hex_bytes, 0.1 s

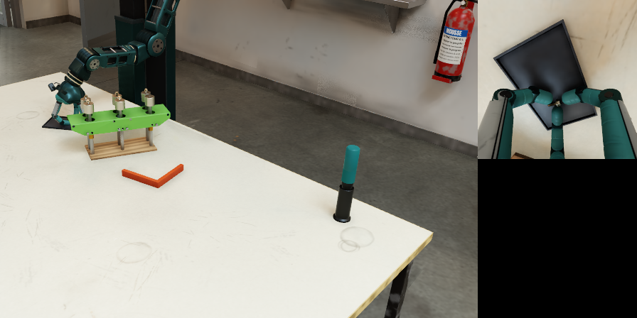R -542 812 1760, -1 100 -1, 87 1 49, 18, tips 0 -17 136, 15 9 136, -15 9 136. Base. Camera 1572, 2 46 89, 100 -5 0

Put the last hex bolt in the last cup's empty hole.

800800800800800800EE5800800800800800800800800800800800800
